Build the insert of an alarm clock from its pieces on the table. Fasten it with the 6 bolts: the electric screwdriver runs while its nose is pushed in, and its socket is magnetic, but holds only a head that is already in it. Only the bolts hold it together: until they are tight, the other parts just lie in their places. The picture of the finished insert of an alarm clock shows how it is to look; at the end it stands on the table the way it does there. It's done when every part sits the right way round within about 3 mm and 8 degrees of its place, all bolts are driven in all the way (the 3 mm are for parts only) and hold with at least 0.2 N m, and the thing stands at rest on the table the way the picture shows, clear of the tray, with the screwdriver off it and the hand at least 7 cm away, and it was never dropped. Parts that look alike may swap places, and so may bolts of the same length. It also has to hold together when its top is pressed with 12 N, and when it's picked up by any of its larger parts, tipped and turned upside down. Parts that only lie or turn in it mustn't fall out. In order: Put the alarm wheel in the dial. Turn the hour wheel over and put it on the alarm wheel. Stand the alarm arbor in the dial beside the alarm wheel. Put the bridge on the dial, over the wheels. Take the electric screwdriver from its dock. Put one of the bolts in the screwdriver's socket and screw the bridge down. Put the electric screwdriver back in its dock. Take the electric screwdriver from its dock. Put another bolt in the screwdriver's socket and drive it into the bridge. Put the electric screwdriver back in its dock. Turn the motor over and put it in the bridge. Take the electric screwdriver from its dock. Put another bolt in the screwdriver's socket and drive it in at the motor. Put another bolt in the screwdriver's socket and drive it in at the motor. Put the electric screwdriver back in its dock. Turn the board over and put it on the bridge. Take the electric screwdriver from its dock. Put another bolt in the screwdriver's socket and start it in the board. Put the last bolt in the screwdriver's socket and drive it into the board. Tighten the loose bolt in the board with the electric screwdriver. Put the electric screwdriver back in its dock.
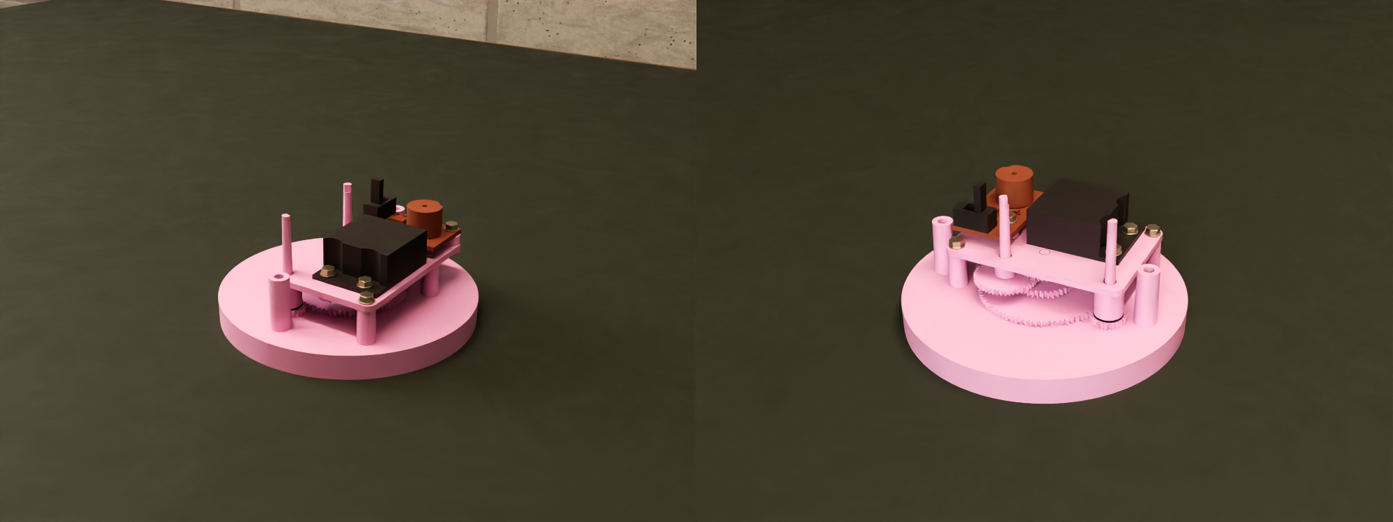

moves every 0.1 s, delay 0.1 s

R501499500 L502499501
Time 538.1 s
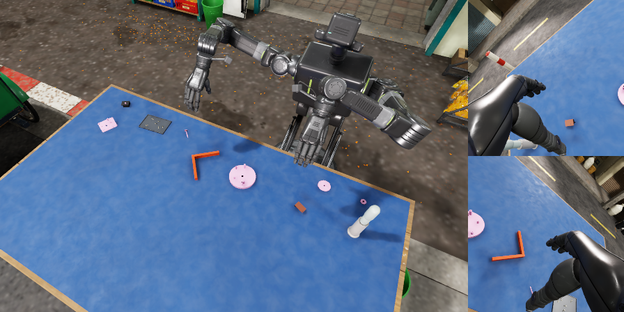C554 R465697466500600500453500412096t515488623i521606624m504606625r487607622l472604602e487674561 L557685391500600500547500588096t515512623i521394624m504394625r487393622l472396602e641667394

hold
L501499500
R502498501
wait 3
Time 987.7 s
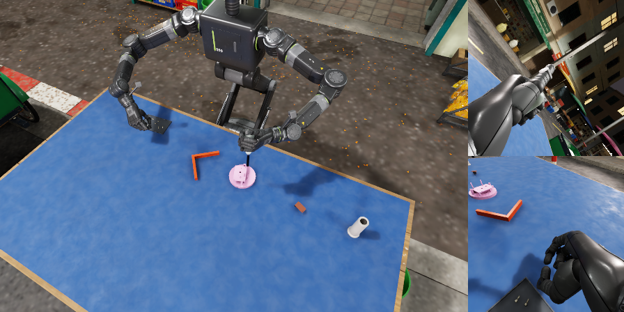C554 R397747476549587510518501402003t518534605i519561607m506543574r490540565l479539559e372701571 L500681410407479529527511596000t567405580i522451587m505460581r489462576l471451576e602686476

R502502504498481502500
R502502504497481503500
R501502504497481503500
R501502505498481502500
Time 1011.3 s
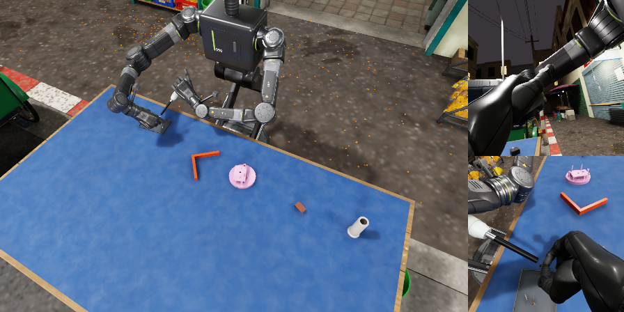C554 R406744485519580557582520446000t518539606i519551608m506545563r489543556l478542551e382699545 L431725532456530584547588493000t567405580i522452587m505460580r489463575l471452576e535722470

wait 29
Rt502505498
hold
hold
hold
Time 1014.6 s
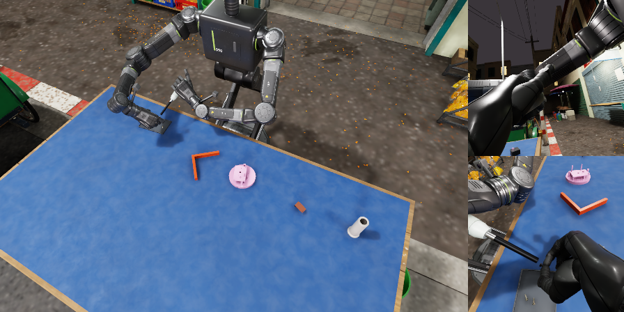C554 R406744485519580557582520446000t519539606i519551608m506545563r489543556l478542551e382699545 L431725532456530584547588493000t567405580i522452587m505460580r489463575l471452576e535722470

hold
Rt500505497
hold
hold
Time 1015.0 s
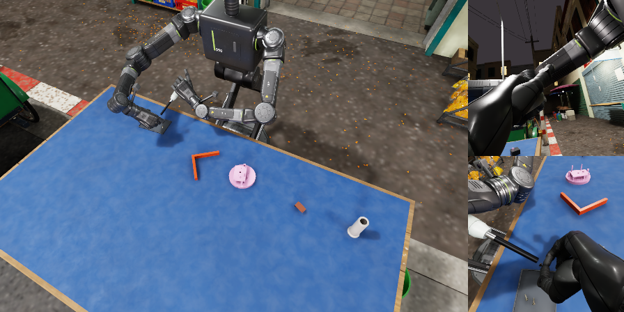C554 R406744485519580557582520446000t519539606i519551608m506545563r489543556l478542551e382699545 L431725532456530584547588493000t567405580i522452587m505460580r489463575l471452576e535722470

hold
L503499500500501500500
L504500499501502500500
L504500499501503500500
R501498500 L503499500
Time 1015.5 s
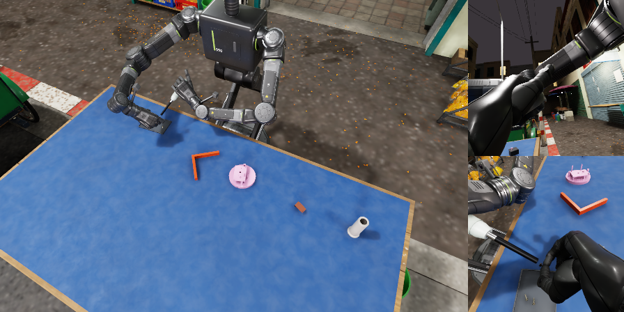C554 R406744485519580557582520446000t519539606i519551608m506545563r489543556l478542551e382699545 L432726532458529586547588494000t567405580i522452587m505460580r489463575l471452576e535722470

L502498500500501500500
hold
hold
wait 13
Rt499505497
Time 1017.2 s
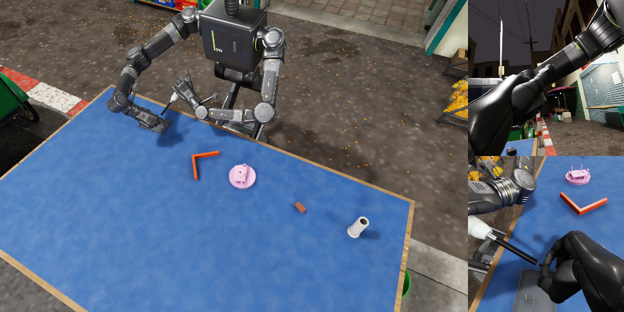C554 R406744485519580557582520446000t519539606i519551608m506545563r489543556l478542551e382699545 L432726531459528587547588494000t567405580i522452587m505460580r489463575l471452576e535722470

hold
hold
hold
hold
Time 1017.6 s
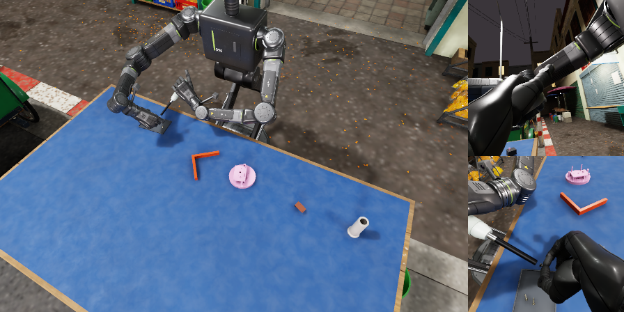C554 R406744485519580557582520446000t518539606i519551608m506545563r489543556l478542551e382699545 L432726531459528587547588494000t567405580i522452587m505460580r489463575l471452576e535722470

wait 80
Rt499506497
L501499499
L500498498
L499498498
L499499498
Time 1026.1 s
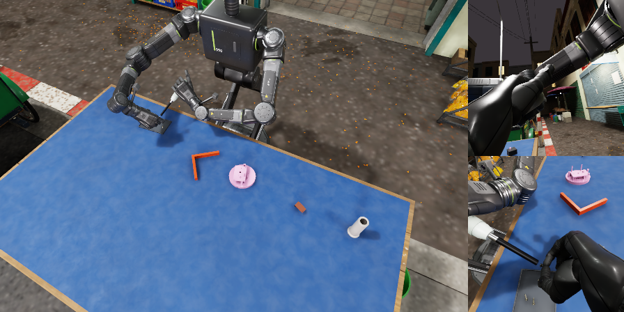C554 R406744485519580557582520446000t518539606i519551608m506545563r489543556l478542551e382699545 L432726531459528587547588494000t567405580i522452587m505460580r489463575l471452576e534722470

L499500498
hold
L500499499
hold
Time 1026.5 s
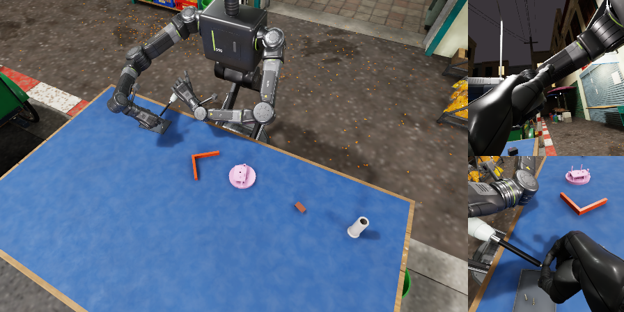C554 R406744485519580557582520446000t518539606i519551608m506545563r489543556l478542551e382699545 L431726530459528587547588494000t567405580i522452587m505460580r489463575l471452576e534722470

L501499499
hold
hold
hold
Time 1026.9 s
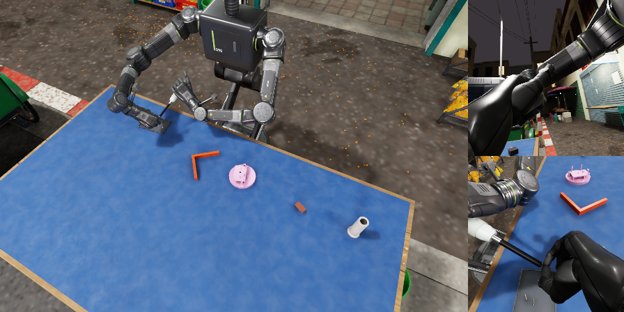C554 R406744485519580557581520446000t517539606i519551608m506545563r489543556l478542551e382699545 L431726530459528587547588494000t567405580i522452587m505460580r489463575l471452576e533722470

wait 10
Rt501505497
hold
hold
hold
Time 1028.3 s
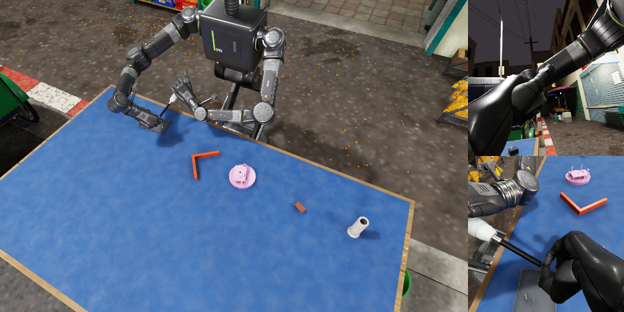C554 R406744485519580557582520446000t517539606i519551608m506545563r489543556l478542551e382699545 L431726530459528587547588494000t567405580i522452587m505460580r489463575l471452576e534722470

hold
L502499500498502498500
L502500500495503496500
L503500500494504494500
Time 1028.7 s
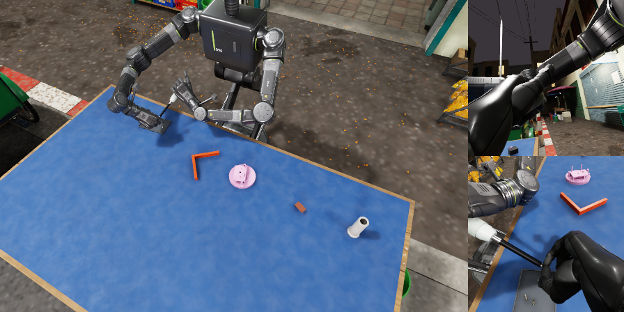C554 R406744485519580557582520446000t517539606i519551608m506545563r489543556l478542551e382699545 L431726530461530587549587492000t567405580i522452587m505460580r489463575l471452576e533719468

L503500500493504494500
L503500500493504494500
L503499500494504494500
L504500500494504494500m500500495
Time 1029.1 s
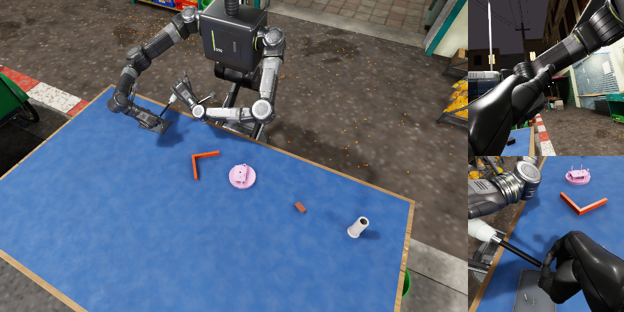C554 R406744485519580557582520446000t517539606i519551608m506545563r489543556l478542551e382699545 L432728530469541586556581482000t567405580i522452587m505461580r489463575l471452576e531712464

L504500499493505494500
L504500499493505494500
L504500500493504494500
L504500500493504494500
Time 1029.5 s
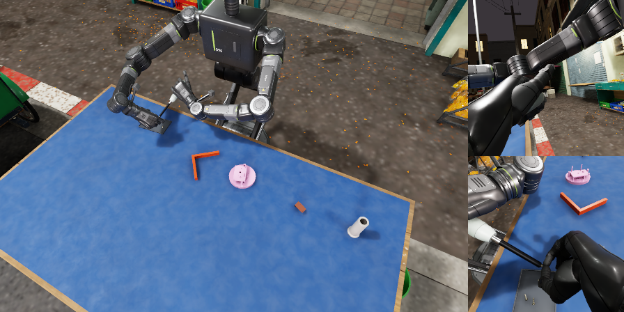C554 R406744485519580557582520446000t517539606i519551608m506545563r489543556l478542551e382699545 L434729529478550584562573472000t567405580i522452587m505461580r489463575l471452576e528704461

L503500499493504494500
L503500499493504494500
L503499499494504494500
L504499499494504494500
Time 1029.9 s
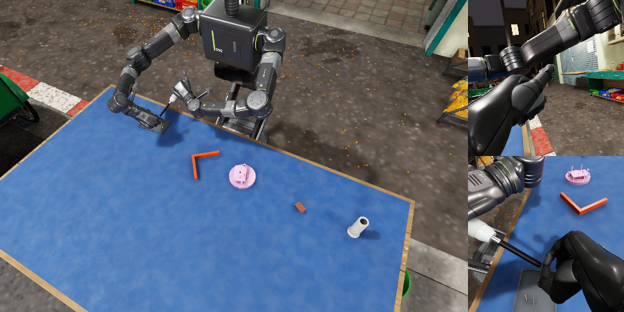C554 R406744485519580557582520446000t517539606i519551608m506545563r489543556l478542551e382699545 L435730529489560580567564461000t567405580i522452587m505461580r489463575l471452576e524695459

L504500498493504494500
L503499499495503496500
L502499499497502498500
hold
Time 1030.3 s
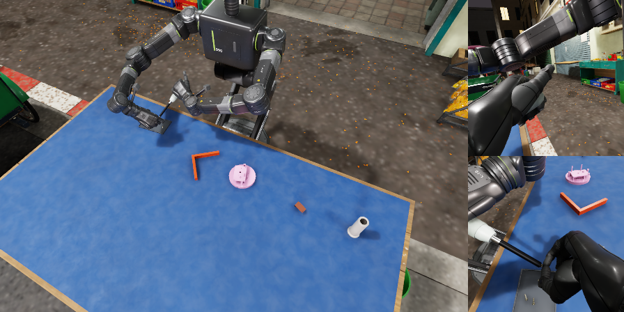C554 R406744485519580557582520446000t517539606i519551608m506545563r489543556l478542551e382699545 L436730528497565576569557455000t567405580i522452587m505461580r489463575l471452576e522689458

L501498500
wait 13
L502498500499501500500
L502499499497502498500
L503499498495504496500
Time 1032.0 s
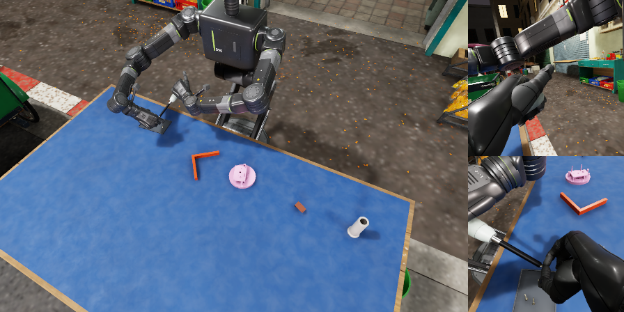C554 R406744485519580557582520446000t517539606i519551608m506545563r489543556l478542551e382699545 L436730528498565576569556454000t567405580i522452587m505461580r489463575l471452576e521688458

L504499497494504494500
L504498497493504494500
L504498498493504494500r500500496
L504498498493504494500
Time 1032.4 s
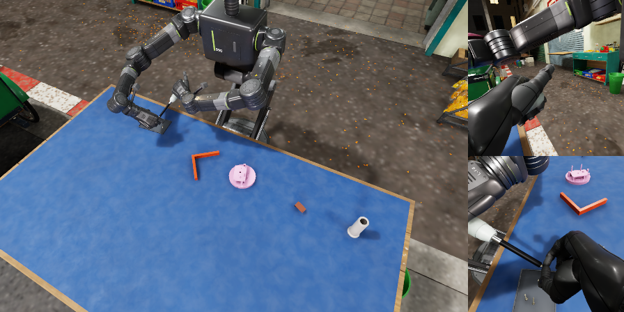C554 R406744485519580557582520446000t517539606i519551608m506545563r489543556l478542551e382699545 L438731526508571570571546446000t567405580i522452587m505461580r489463575l471452576e517680459

L504498498494504494500
L503498498494504494500
L503499498493504494500
Rt502506497 L504499497493504494500m500500495
